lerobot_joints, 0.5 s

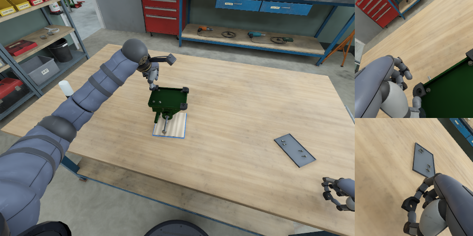R joints -22 28 45 102 65 -72 -47, 342 -519 20, 7 1 -100, 97 24 7, 13, tips 17 27 107, 18 65 108, 7 45 63, -10 43 56, -22 42 51. L joints 58 28 -44 92 34 -89 39, 648 169 219, 0 0 -100, -100 -1 0, 22, tips 17 -21 107, 17 -73 107, 6 -44 74, -10 -40 66, -21 -39 59. Torso joints 690. Base. Head 7 50. Camera 127 9 637, 64 8 -77, 12 -99 0
{"right_j1.pos": -22.4, "right_j2.pos": 27.8, "right_j3.pos": 44.5, "right_j4.pos": 101.9, "right_j5.pos": 65.4, "right_j6.pos": -72.2, "right_j7.pos": -47.4, "right_grip.pos": 13, "right_thumb_x.pos": 17.1, "right_thumb_y.pos": 27.3, "right_thumb_z.pos": 106.7, "right_index_x.pos": 18.0, "right_index_y.pos": 65.2, "right_index_z.pos": 108.4, "right_middle_x.pos": 6.7, "right_middle_y.pos": 44.6, "right_middle_z.pos": 62.9, "right_ring_x.pos": -10.2, "right_ring_y.pos": 43.0, "right_ring_z.pos": 55.9, "right_little_x.pos": -21.8, "right_little_y.pos": 42.1, "right_little_z.pos": 50.8, "left_j1.pos": 57.9, "left_j2.pos": 28.3, "left_j3.pos": -44.1, "left_j4.pos": 91.8, "left_j5.pos": 34.3, "left_j6.pos": -88.7, "left_j7.pos": 39.5, "left_grip.pos": 23, "left_thumb_x.pos": 16.9, "left_thumb_y.pos": -21.0, "left_thumb_z.pos": 106.5, "left_index_x.pos": 16.5, "left_index_y.pos": -72.9, "left_index_z.pos": 107.3, "left_middle_x.pos": 6.4, "left_middle_y.pos": -43.6, "left_middle_z.pos": 73.8, "left_ring_x.pos": -9.6, "left_ring_y.pos": -40.4, "left_ring_z.pos": 65.7, "left_little_x.pos": -21.5, "left_little_y.pos": -38.9, "left_little_z.pos": 59.5, "t1.pos": 690.1, "forward.pos": 0.0, "left.pos": 0.0, "turn_left.pos": 0.0, "pan.pos": 7.0, "tilt.pos": 50.0}

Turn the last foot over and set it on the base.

{"right_j1.pos": -22.4, "right_j2.pos": 27.8, "right_j3.pos": 44.5, "right_j4.pos": 101.9, "right_j5.pos": 65.3, "right_j6.pos": -72.2, "right_j7.pos": -47.3, "right_grip.pos": 0, "right_thumb_x.pos": 16.4, "right_thumb_y.pos": 30.3, "right_thumb_z.pos": 104.6, "right_index_x.pos": 18.5, "right_index_y.pos": 60.2, "right_index_z.pos": 106.3, "right_middle_x.pos": 6.7, "right_middle_y.pos": 44.6, "right_middle_z.pos": 62.8, "right_ring_x.pos": -10.4, "right_ring_y.pos": 43.3, "right_ring_z.pos": 55.9, "right_little_x.pos": -21.1, "right_little_y.pos": 41.5, "right_little_z.pos": 51.4, "left_j1.pos": 57.9, "left_j2.pos": 28.3, "left_j3.pos": -44.1, "left_j4.pos": 91.8, "left_j5.pos": 34.3, "left_j6.pos": -88.7, "left_j7.pos": 39.4, "left_grip.pos": 23, "left_thumb_x.pos": 17.0, "left_thumb_y.pos": -20.8, "left_thumb_z.pos": 107.1, "left_index_x.pos": 16.3, "left_index_y.pos": -73.3, "left_index_z.pos": 107.3, "left_middle_x.pos": 6.5, "left_middle_y.pos": -43.6, "left_middle_z.pos": 73.7, "left_ring_x.pos": -9.7, "left_ring_y.pos": -40.0, "left_ring_z.pos": 65.5, "left_little_x.pos": -21.2, "left_little_y.pos": -39.2, "left_little_z.pos": 58.9, "t1.pos": 690.1, "forward.pos": 0.0, "left.pos": 0.0, "turn_left.pos": 0.0, "pan.pos": 7.0, "tilt.pos": 50.0}
